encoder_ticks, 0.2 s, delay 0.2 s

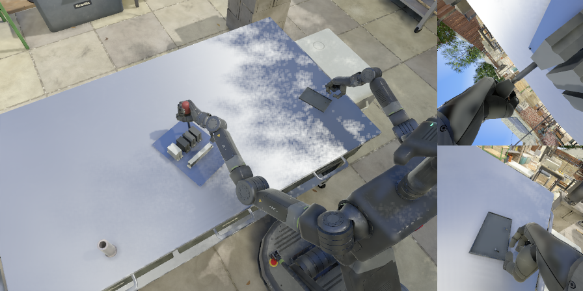R joints 41 40 -12 67 61 -72 -13, 575 -398 39, -10 23 -97, 98 18 -6, 2, tips 17 34 106, 18 60 108, 6 43 74, -10 40 66, -21 39 60. L joints 58 15 -23 46 -28 -35 -36, 781 389 148, 49 86 -16, -84 51 19, 0, tips 35 -63 103, 20 -36 69, 5 -36 70, -9 -31 65, -22 -30 63. Torso joints 257. Base. Camera 28 654 1244, 41 -28 -87, -50 -86 4
2512,2505,1912,2815,2745,1224,1905,2,17,34,106,18,60,108,6,43,74,-10,40,66,-21,39,60,2708,2215,1782,2574,1735,1654,1635,0,35,-63,103,20,-36,69,5,-36,70,-9,-31,65,-22,-30,63,257,0,0,2048

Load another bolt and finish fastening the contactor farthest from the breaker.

2513,2505,1912,2814,2745,1224,1905,3,17,34,106,18,60,107,6,43,74,-10,40,66,-21,39,60,2704,2212,1784,2566,1710,1662,1659,0,34,-65,102,21,-44,57,5,-46,59,-10,-42,55,-22,-41,46,257,0,0,2048
